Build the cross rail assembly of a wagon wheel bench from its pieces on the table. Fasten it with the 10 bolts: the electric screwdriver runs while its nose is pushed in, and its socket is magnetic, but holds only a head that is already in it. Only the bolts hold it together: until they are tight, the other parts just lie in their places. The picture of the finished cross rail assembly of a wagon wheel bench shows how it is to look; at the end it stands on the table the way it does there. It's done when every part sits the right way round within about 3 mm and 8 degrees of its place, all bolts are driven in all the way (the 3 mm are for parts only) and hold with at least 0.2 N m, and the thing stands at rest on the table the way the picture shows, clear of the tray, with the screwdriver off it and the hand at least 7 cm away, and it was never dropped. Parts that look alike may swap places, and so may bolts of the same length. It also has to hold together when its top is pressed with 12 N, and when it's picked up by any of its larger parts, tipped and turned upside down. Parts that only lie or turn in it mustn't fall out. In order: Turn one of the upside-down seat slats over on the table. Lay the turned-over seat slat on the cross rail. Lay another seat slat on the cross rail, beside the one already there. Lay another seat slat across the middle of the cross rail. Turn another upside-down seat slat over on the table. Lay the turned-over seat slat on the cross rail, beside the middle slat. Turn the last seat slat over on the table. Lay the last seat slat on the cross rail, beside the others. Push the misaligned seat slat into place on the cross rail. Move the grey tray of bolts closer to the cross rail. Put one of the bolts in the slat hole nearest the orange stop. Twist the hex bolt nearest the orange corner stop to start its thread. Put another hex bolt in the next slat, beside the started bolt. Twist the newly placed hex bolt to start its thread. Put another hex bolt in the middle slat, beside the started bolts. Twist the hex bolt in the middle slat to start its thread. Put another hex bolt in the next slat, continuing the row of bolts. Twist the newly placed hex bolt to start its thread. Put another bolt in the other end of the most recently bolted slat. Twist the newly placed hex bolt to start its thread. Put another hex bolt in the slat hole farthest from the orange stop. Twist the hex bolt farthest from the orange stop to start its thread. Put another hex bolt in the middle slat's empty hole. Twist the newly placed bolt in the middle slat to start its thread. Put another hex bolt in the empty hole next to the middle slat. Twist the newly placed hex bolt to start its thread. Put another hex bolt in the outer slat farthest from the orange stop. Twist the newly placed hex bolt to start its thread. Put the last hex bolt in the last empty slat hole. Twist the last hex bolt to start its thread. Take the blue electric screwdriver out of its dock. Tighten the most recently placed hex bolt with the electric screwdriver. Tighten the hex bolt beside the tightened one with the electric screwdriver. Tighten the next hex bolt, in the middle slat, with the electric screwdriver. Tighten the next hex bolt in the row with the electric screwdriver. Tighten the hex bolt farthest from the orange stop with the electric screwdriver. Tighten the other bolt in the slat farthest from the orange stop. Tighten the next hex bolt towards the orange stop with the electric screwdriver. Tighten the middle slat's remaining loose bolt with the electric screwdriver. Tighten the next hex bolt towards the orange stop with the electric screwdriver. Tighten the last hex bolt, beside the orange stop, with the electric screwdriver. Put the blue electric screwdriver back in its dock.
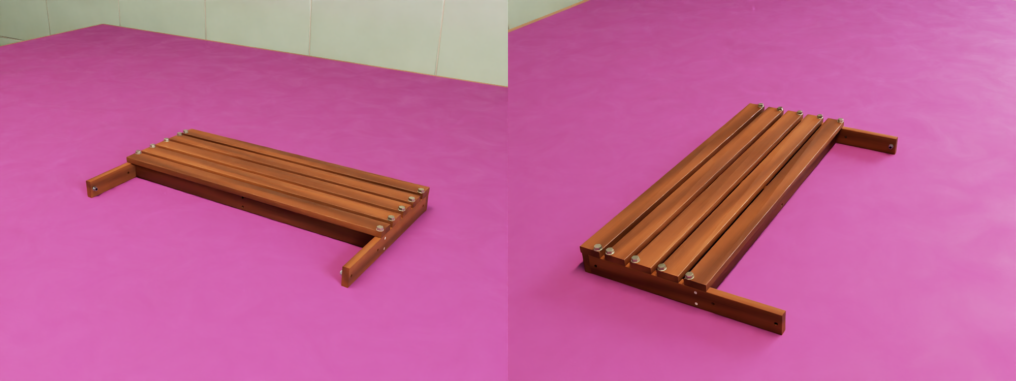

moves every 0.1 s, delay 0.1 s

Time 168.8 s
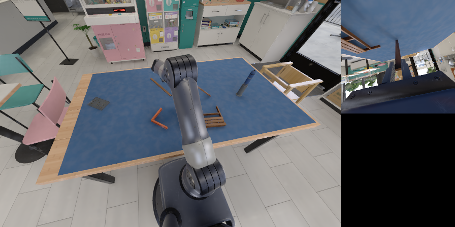C553 R528625416578560516480500598019e509552335

R484523496496500518500
R485524496496500518500
R486524496496500518500
R487525496497500518500
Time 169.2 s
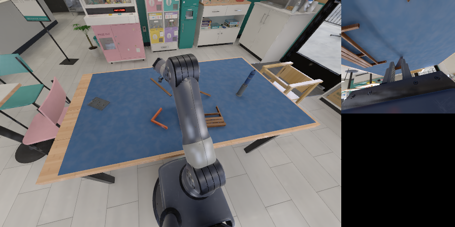C553 R521636415560579512480501598019e511552335

R488526497497500519500
R490526497496500518500
R491526496496500518500
R492527497496500518500
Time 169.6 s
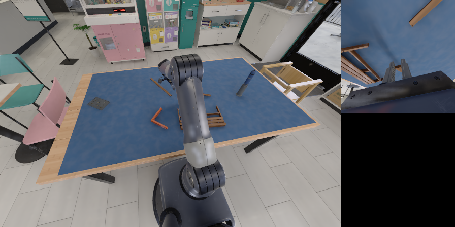C553 R516648414536593507480501598018e514553337

R493527497497500518500
R494527498497500518500
R496526498497500517500
R497525499497500515500
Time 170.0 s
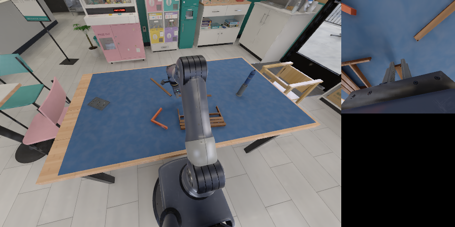C553 R513660413511599502480500598018e519556341

R498523499498500512500
R500520499
R501514499500500502514
R500507499500500500509
